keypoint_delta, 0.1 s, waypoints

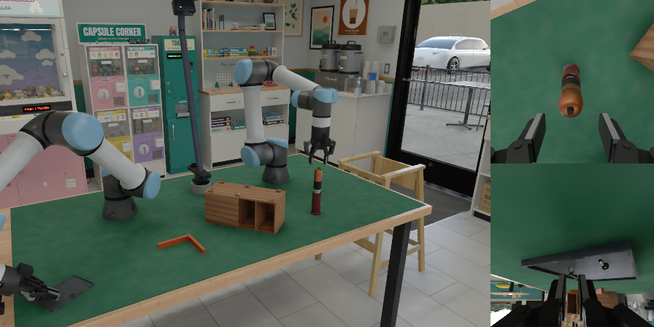R -572 723 950, 64 65 42, -55 0 83, 13. L 314 509 1564, 0 100 0, -98 0 -19, 55. Camera 758, 0 32 95, 100 0 0

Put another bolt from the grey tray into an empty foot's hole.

R499504500501501498502501499 L502500500496499500496501500
